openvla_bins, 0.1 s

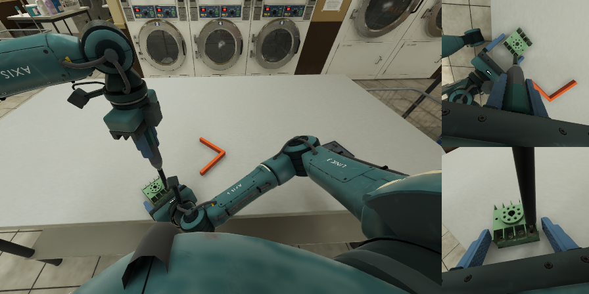R -187 149 522, -65 -10 75, 68 -53 51, 84. L -166 1 394, 0 70 71, 12 -71 70, 29. Base. Head -17 46. Camera 498, 0 -70 -72

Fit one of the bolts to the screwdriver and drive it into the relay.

128 128 128 128 129 127 194 128 128 128 128 128 128 0 128 128 128 128 128
